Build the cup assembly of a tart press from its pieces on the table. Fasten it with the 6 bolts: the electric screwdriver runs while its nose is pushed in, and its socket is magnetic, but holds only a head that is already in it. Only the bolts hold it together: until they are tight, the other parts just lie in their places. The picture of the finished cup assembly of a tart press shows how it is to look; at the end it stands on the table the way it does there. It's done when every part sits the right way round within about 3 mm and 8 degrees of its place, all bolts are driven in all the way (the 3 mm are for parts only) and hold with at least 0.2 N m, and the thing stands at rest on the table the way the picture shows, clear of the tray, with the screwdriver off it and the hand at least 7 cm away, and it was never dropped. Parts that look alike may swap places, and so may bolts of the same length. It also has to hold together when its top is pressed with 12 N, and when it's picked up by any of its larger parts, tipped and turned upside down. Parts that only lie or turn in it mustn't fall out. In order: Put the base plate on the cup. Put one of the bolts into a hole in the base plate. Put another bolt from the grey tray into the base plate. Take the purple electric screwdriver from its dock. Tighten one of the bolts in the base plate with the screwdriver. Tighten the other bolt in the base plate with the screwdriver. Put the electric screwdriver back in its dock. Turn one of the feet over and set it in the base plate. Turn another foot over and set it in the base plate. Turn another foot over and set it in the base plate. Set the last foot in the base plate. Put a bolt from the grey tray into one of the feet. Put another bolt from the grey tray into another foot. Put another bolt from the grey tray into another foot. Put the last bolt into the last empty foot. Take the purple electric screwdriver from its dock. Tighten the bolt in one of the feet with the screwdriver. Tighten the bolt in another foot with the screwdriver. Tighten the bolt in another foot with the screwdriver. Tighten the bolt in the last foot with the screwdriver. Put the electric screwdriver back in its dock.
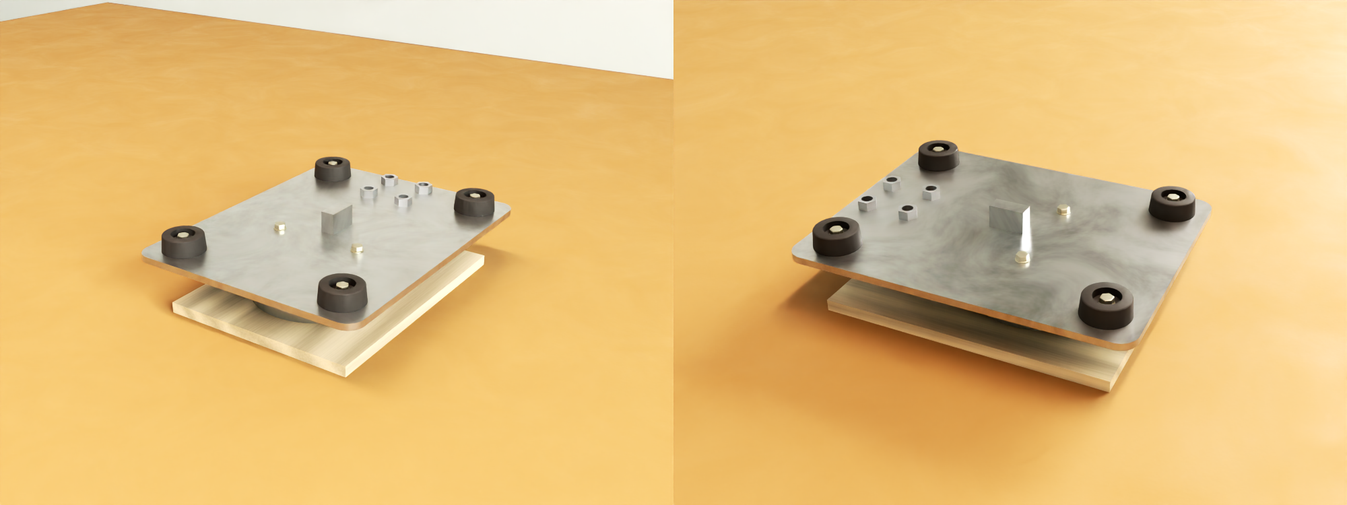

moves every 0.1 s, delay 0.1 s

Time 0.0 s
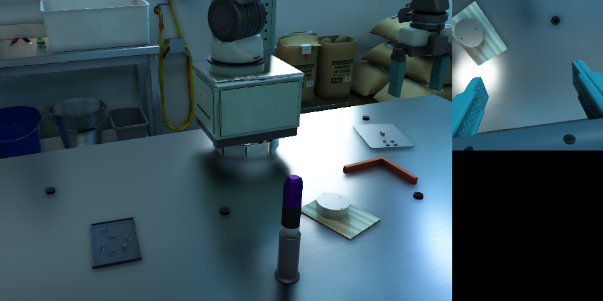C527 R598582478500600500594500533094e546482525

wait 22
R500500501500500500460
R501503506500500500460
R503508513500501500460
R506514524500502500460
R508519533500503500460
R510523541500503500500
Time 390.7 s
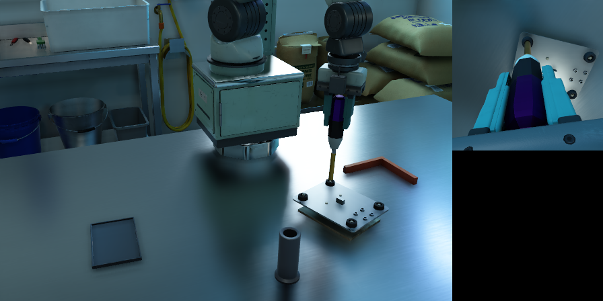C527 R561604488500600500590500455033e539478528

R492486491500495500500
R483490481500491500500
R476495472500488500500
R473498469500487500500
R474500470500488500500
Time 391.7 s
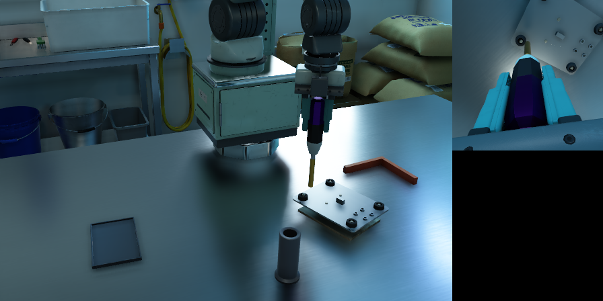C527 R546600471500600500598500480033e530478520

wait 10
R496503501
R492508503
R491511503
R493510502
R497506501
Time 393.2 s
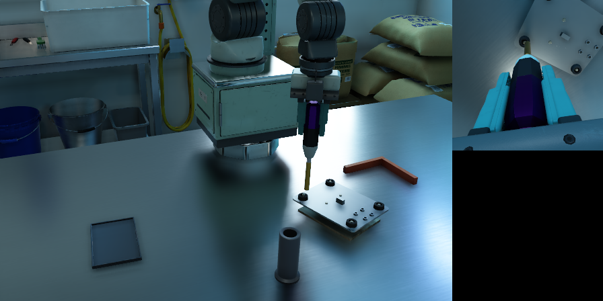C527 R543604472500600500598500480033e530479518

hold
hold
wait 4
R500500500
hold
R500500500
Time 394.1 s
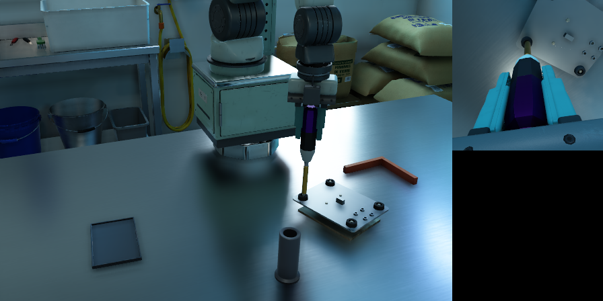C527 R543605472500600500598500480033e530480517

R500500500
hold
R500500500
R500501500
R499501501
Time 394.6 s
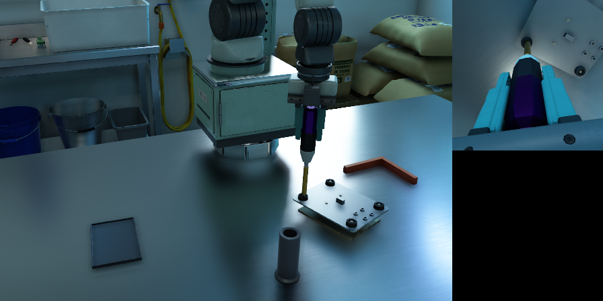C527 R543606472500600500598500480033e530480517

R498500502
hold
hold
R499500500
hold
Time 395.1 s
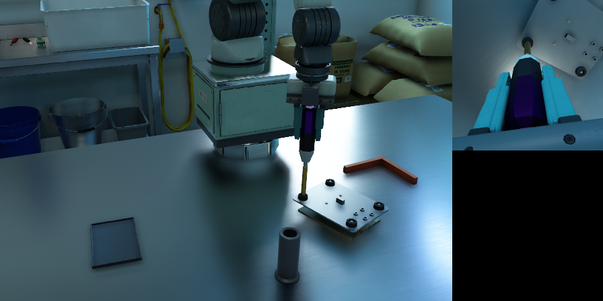C527 R542606473501600500598499480033e529480517

R500500499
R500500498
R500500499
R500500500
R501500501
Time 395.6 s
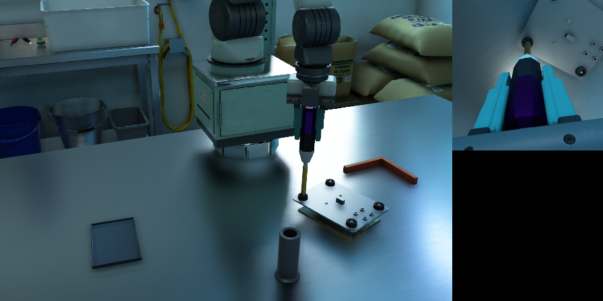C527 R542606473501600501598499480033e530480517

R500500501
hold
R499500501
R498500501
R498500500
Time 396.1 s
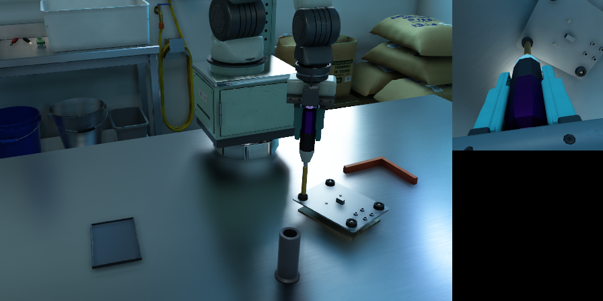C527 R542606473501600500598499480033e529480517

R498500499
R499500498
R500500498
R501500498
R501500499
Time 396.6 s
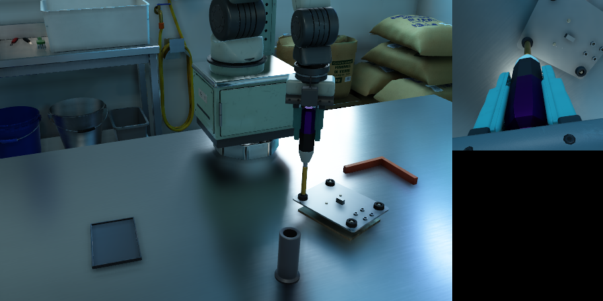C527 R542606473501600501598499480033e529480516

R502500500
R501500501
R501500502
R499500502
R498500502
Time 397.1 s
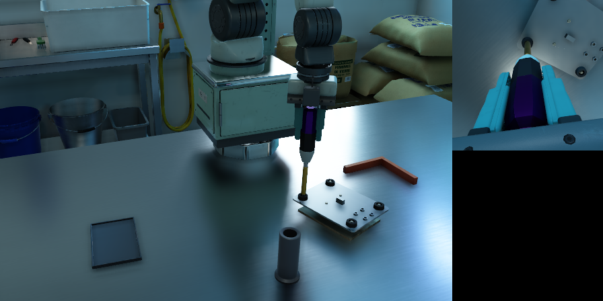C527 R543606473500600500598500480033e530480517

R498500500
R499500499
hold
R500500499
hold
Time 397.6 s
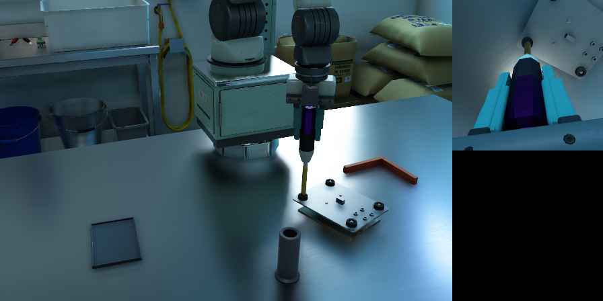C527 R542606473501600500598499480033e529480517

hold
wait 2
R499502500
R499504500
hold
hold
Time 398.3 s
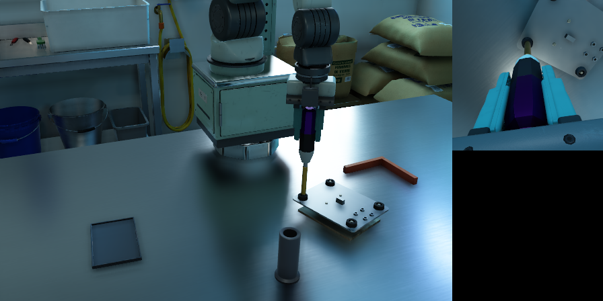C527 R542606473501600501598499480033e529480516

R500502500
hold
R500501500
R499500500
R499500500
hold
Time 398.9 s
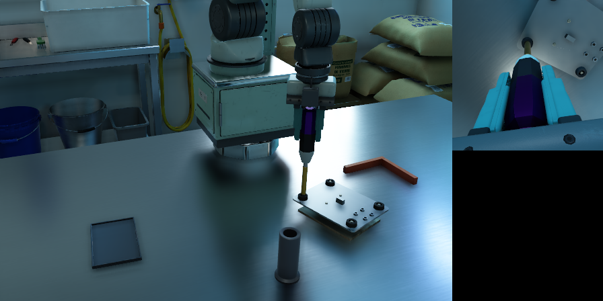C527 R542606473501600501598499480033e529480517

R500501500
hold
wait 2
R500500500
hold
hold
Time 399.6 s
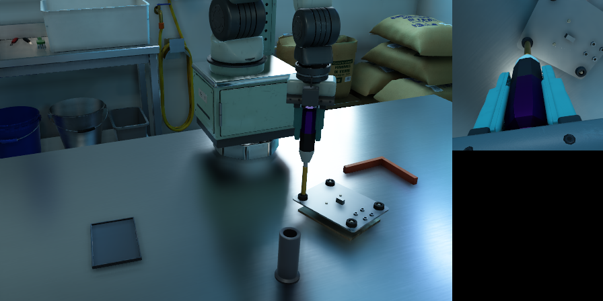C527 R543606473501600501598500480033e530480517

hold
hold
R500500499
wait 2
R500499500
hold
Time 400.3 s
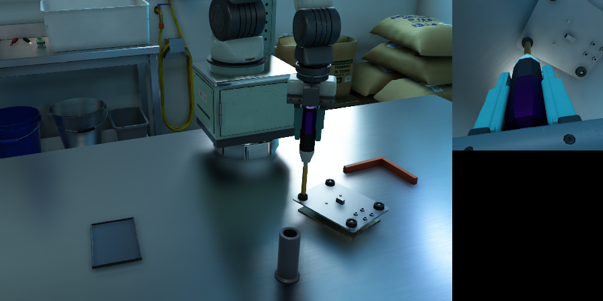C527 R543606473501600501598500480033e530480517

R500500501
R499500501
hold
R498500500
R498500499
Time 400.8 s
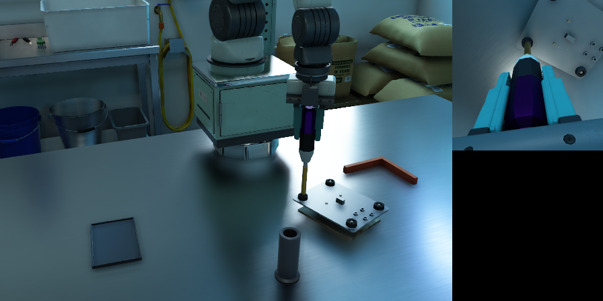C527 R542606473501600500598499480033e529480517

R499500498500500501500
R500500498
R501500498
R501500499
hold
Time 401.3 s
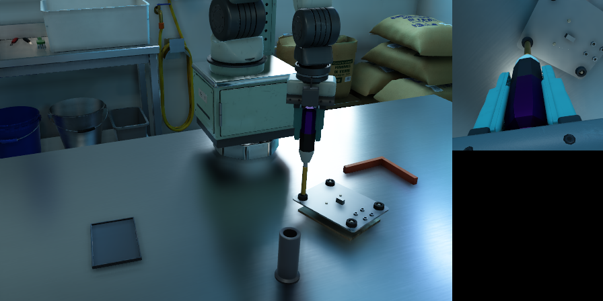C527 R543606472500600501598500480033e530480516

R501500501
hold
R500499502
R499500502
R498500501
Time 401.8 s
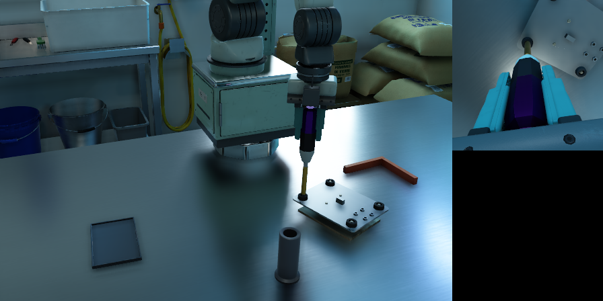C527 R543606473500600500598500480033e530480517

hold
R499500499
R500500498
hold
hold
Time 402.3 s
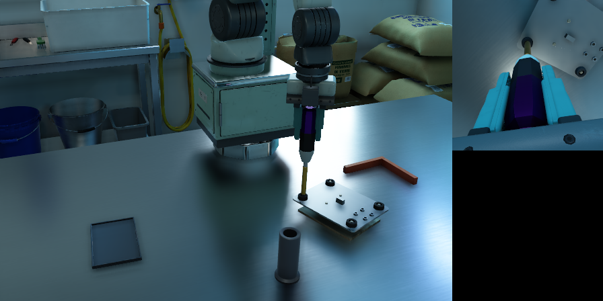C527 R542606473501600501598500480033e529480517

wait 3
R500501500
R500502500
R499503500
R499503500
hold
R500503500
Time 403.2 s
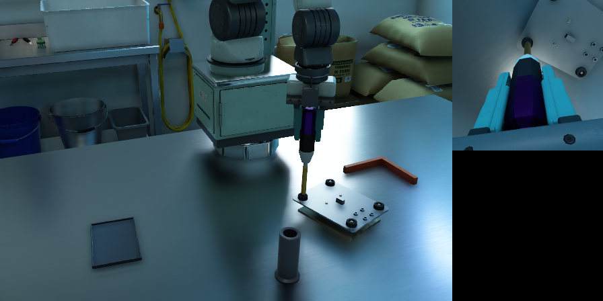C527 R542606473501600501598499480033e529480516

hold
hold
R499503499
hold
hold
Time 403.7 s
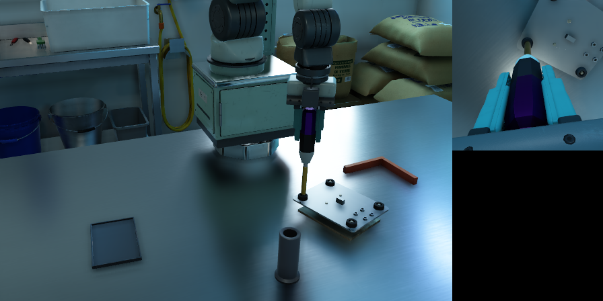C527 R542607473501600501598499480033e529480516

R500503500
hold
hold
R499503500
R499504500
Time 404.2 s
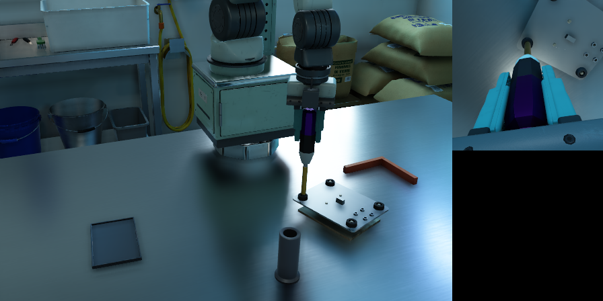C527 R542607473501600501598499480033e530480516

hold
R500503500
hold
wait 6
R499502500
R499498500
